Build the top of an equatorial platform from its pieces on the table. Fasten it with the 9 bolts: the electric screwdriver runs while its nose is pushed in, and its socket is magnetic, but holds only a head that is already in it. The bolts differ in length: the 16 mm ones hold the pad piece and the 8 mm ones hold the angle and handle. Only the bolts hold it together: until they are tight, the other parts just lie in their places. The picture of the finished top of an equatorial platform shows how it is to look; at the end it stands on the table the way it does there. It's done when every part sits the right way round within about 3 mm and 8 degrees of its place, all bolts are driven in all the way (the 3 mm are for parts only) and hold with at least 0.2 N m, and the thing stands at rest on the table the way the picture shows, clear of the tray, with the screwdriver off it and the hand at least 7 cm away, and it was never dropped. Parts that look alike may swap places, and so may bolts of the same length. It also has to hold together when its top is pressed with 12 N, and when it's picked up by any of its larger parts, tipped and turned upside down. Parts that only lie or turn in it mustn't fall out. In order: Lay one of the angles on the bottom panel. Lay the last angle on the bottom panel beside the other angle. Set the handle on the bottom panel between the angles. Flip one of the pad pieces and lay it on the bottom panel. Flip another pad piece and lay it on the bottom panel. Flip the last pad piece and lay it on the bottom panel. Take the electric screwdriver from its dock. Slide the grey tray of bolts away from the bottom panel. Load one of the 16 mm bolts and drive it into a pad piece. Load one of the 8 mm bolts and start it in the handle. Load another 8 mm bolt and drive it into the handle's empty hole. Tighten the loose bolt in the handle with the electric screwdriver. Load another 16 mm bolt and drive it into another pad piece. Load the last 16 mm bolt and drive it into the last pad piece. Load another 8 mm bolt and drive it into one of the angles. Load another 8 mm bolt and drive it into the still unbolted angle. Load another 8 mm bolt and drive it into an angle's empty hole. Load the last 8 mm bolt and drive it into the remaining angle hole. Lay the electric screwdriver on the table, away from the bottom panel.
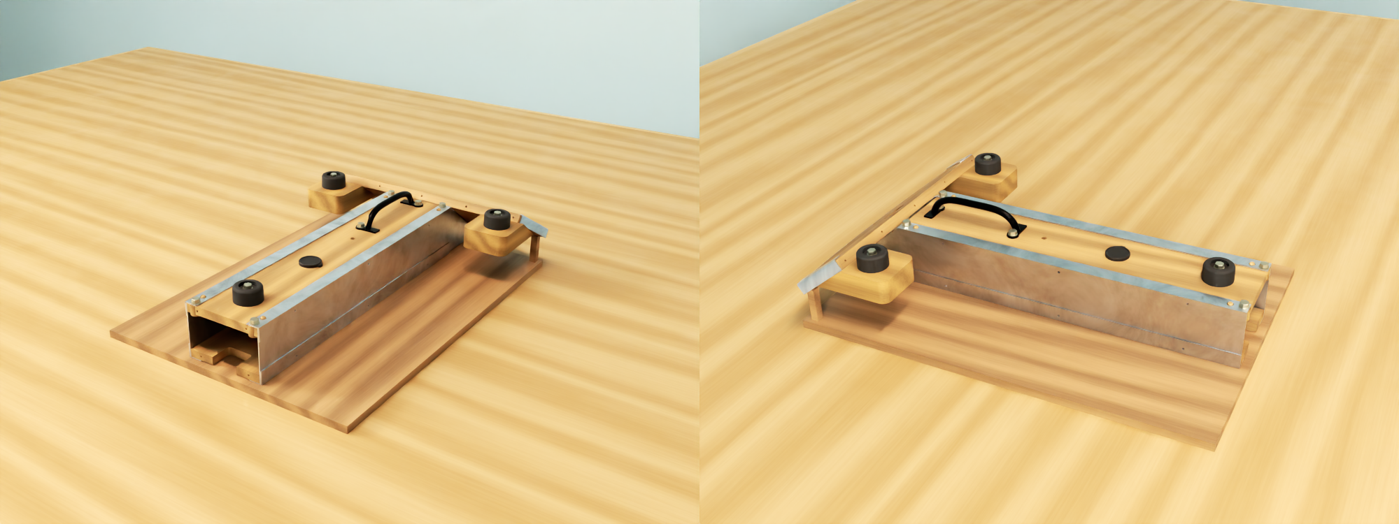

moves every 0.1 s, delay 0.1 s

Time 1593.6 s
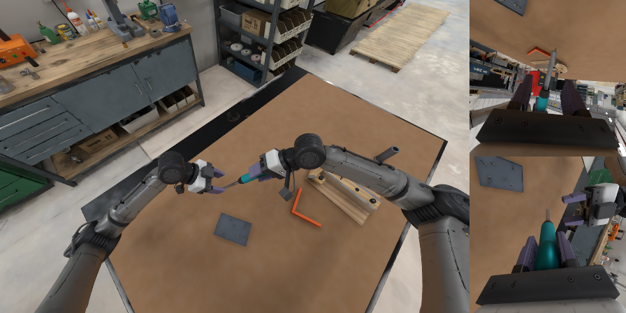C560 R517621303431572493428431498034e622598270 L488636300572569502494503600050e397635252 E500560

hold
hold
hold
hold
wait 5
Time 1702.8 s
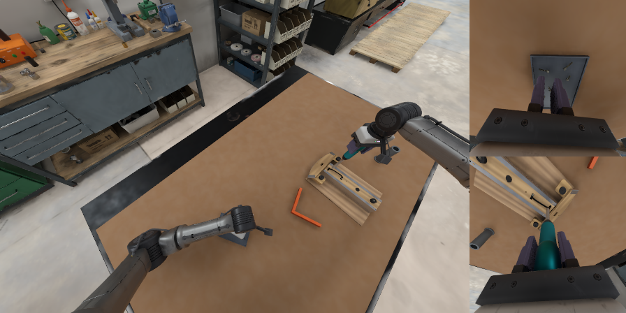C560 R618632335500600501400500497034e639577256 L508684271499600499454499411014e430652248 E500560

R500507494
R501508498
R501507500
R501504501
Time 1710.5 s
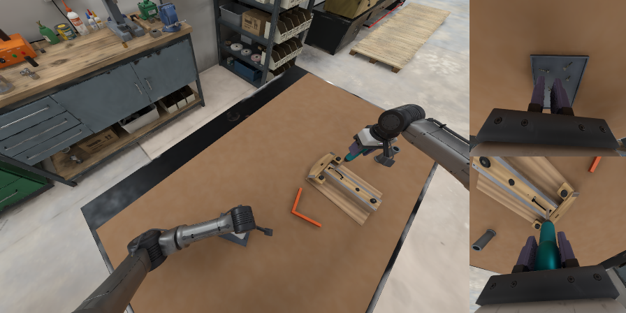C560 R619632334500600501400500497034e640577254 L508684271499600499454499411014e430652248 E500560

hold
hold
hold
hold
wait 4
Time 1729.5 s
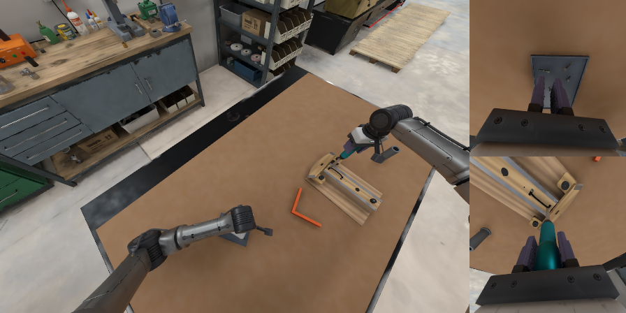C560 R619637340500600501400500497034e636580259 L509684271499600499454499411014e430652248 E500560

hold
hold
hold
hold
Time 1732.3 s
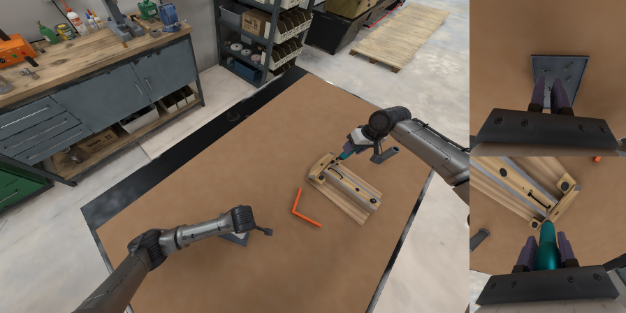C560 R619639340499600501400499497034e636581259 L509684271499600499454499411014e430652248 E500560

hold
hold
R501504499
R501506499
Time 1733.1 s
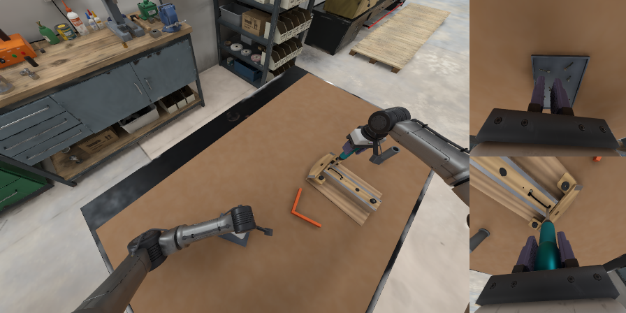C560 R619639340499600501400499497034e636581259 L509684271499600499454499411014e430652248 E500560

hold
hold
R500505499
hold
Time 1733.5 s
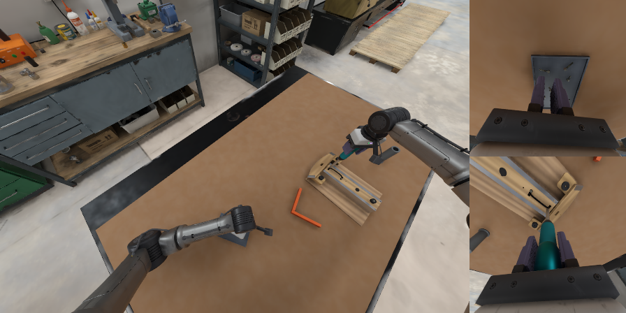C560 R619639340499600501400499497034e636581259 L509684271499600499454499411014e430652248 E500560

R499505500
hold
R500505500
R501505499
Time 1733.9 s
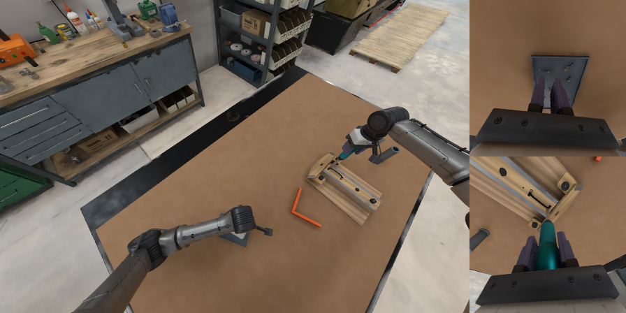C560 R619639340500600501400500497034e636581260 L509684271499600499454499411014e430652248 E500560

hold
R500505499
hold
hold
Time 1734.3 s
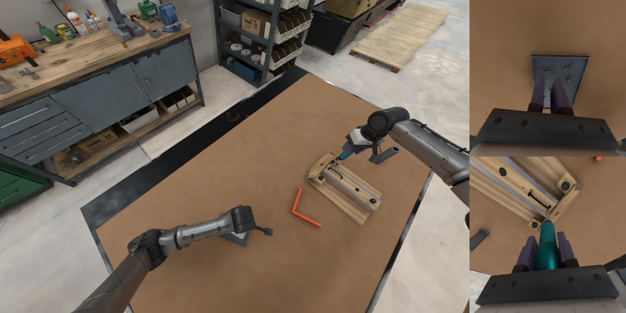C560 R619639340499600501400499497034e636581259 L509684271499600499454499411014e430652248 E500560

hold
hold
hold
hold
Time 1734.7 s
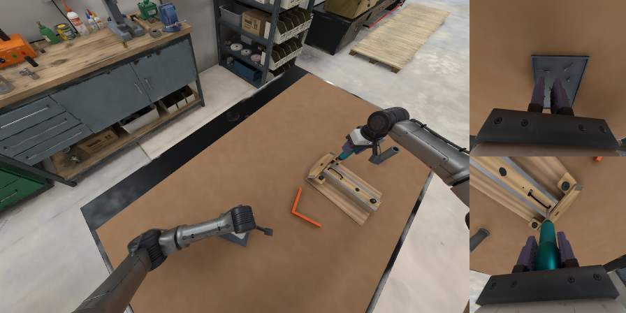C560 R619640340499600501400499496034e636581259 L509684271499600499454499411014e430652248 E500560

hold
hold
hold
hold
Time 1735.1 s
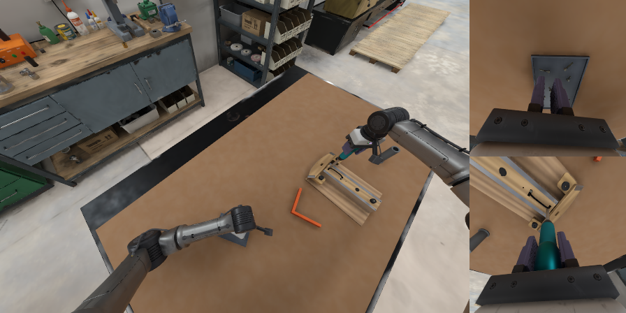C560 R619640340499600501400499497034e636581259 L509684271499600499454499411014e430652248 E500560

hold
hold
hold
hold
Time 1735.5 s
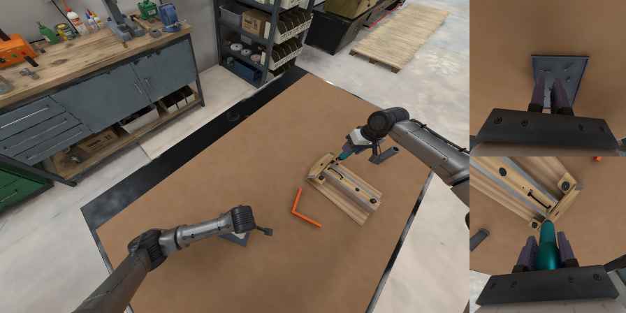C560 R619640340499600501400499497034e636581259 L509684271499600499454499411014e430652248 E500560

hold
hold
hold
hold
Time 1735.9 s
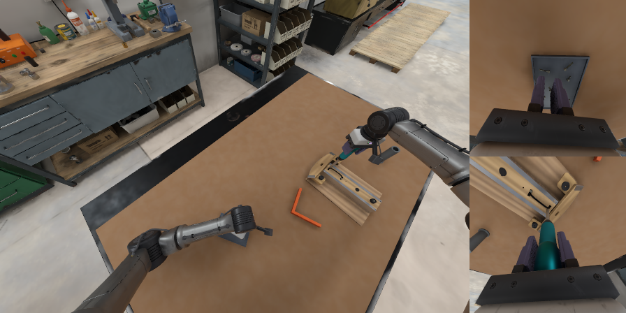C560 R619640340499600501400499497034e636581259 L509684271499600499454499411014e430652248 E500560

hold
hold
hold
hold
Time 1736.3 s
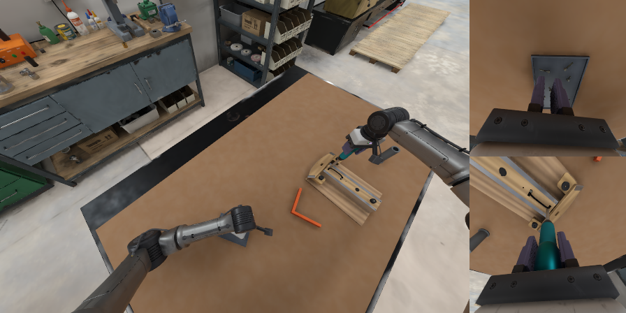C560 R619640340499600501400499497034e636581259 L509684271499600499454499411014e430652248 E500560

hold
R500503500
R501500500
R500499500
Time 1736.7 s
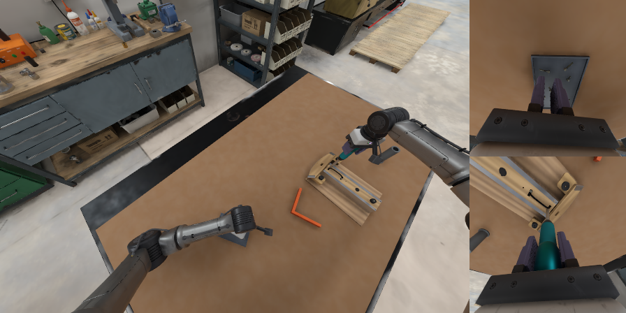C560 R619639340499600501400499497034e636581260 L509684271499600499454499411014e430652248 E500560

R500499500
R500498500
R501497500
R501496500
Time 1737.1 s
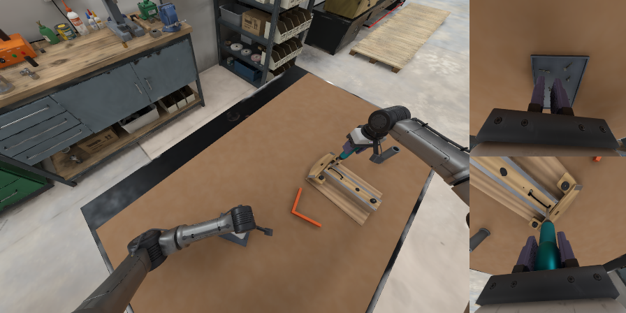C560 R619638340500600501400500497034e636581259 L508684271499600499454499411014e430652248 E500560

R500495500
R500494500
hold
R500496501
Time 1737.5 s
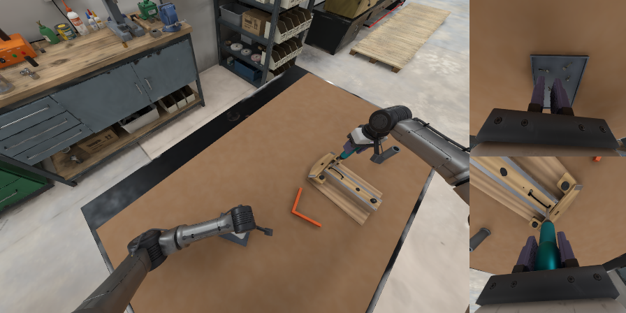C560 R619638340500600501400500497034e636580259 L508684271499600499454499411014e431652248 E500560

hold
hold
hold
hold
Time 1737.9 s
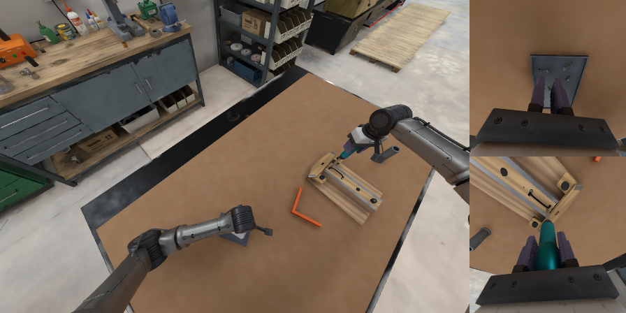C560 R619637340500600501400500497034e636580259 L508684271499600499454499411014e431652248 E500560

hold
hold
hold
hold
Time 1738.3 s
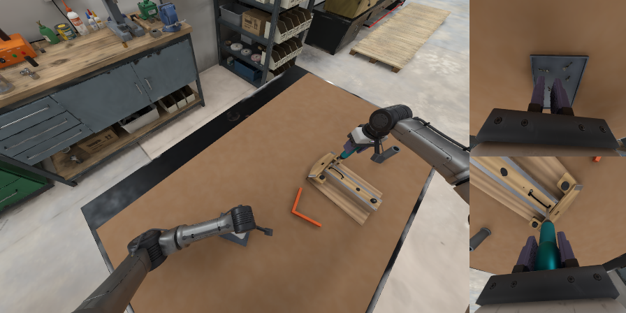C560 R619637340500600501400500497034e636580259 L508684271499600499454499411014e431652248 E500560

hold
hold
hold
hold
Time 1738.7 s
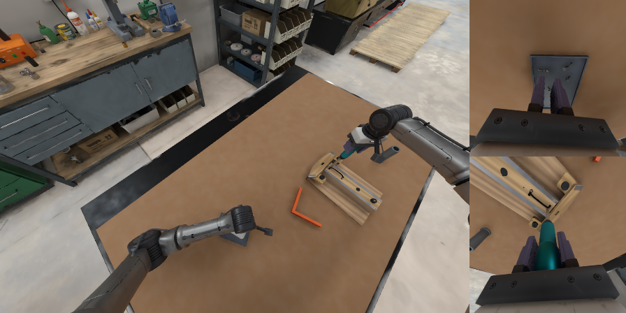C560 R619637340500600501400500497034e636580259 L508684271499600499454499411014e431652248 E500560

hold
hold
hold
hold
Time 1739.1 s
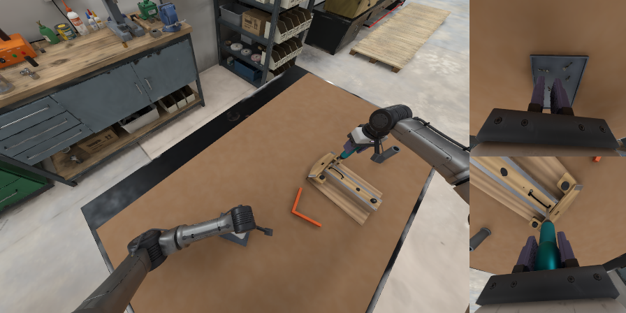C560 R619637340500600501400500497034e636580259 L508684271499600499454499411014e431652248 E500560

hold
hold
hold
hold
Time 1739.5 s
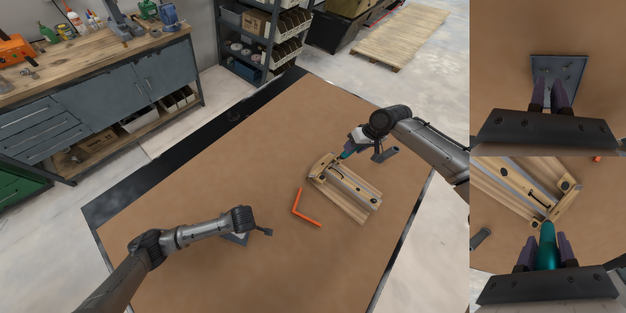C560 R619637340500600501400500497034e636580259 L508684271499600499454499411014e431652248 E500560

hold
hold
hold
hold
